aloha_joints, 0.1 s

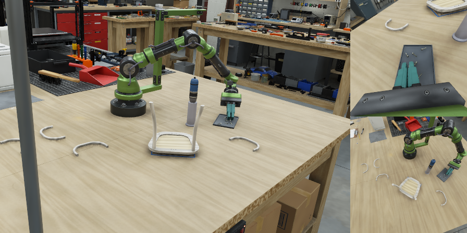R joints -51 59 9 78 -88 96 -69, 388 293 21, 50 -63 -59, -78 -62 0, 6. Camera 1208 -1032 596, -62 70 -36, 73 68 6
[-0.892, 1.029, 0.165, 1.356, -1.540, 1.674, -1.200, 0.06]

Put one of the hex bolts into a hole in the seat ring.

[-0.890, 1.016, 0.165, 1.366, -1.537, 1.674, -1.205, 0.00]
